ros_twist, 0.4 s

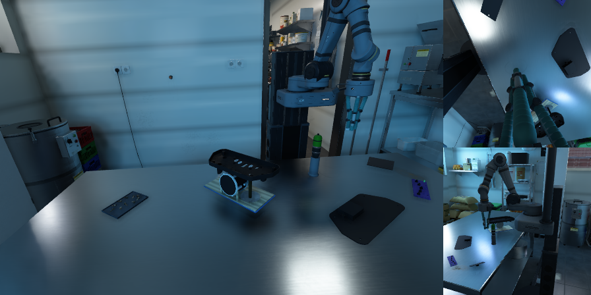R 415 101 221, 0 0 -100, 86 50 0, 13. Base. Camera 1286 -502 512, -93 3 -37, 5 100 -5

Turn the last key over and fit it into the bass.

twist: {linear: {x: 0.054, y: -0.207, z: 0.059}, angular: {x: 0.00, y: -0.02, z: -1.00}}
gripper: {position: 0.004}
cmd_vel: {linear: {x: 0.000, y: 0.000}, angular: {z: 0.000}}
